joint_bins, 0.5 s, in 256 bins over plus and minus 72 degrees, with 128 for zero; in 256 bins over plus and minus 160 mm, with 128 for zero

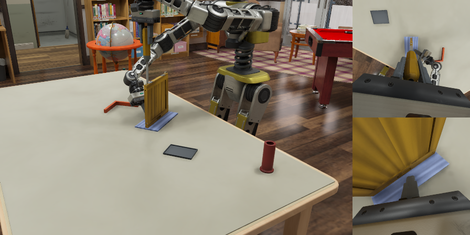R joints 59 9 -85 33 -56 61 -100, 515 -8 21, -13 70 -70, 98 19 1, 0. L joints 92 5 -58 49 69 -115 63, 560 74 384, 1 0 -100, 38 -92 0, 30. Torso joints 459. Base. Camera 1139 1286 613, -47 -79 -39, -86 51 0

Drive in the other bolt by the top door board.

128 128 128 128 128 128 128 0 128 128 128 128 128 128 128 3 128 128 128 128
